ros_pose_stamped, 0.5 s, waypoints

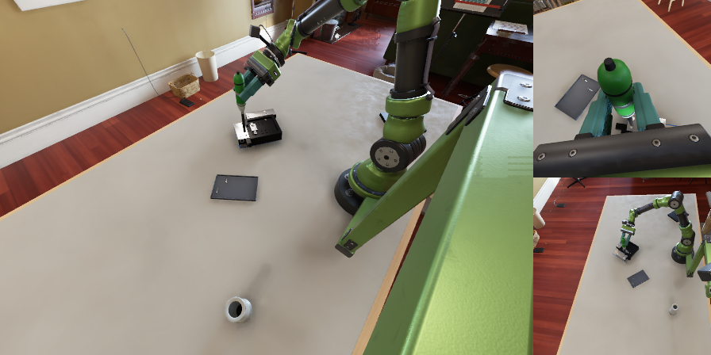R 446 72 222, 28 78 -56, 95 -30 6, 31. Camera 28 444 537, 38 -45 -81, -76 -65 0
pose: {position: {x: 0.4460, y: 0.0723, z: 0.2223}, orientation: {x: -0.704, y: -0.534, z: -0.392, w: 0.255}}
gripper: {position: 0.0309}

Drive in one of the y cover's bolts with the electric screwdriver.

pose: {position: {x: 0.4335, y: 0.0759, z: 0.2099}, orientation: {x: -0.697, y: -0.547, z: -0.403, w: 0.228}}
gripper: {position: 0.0000}
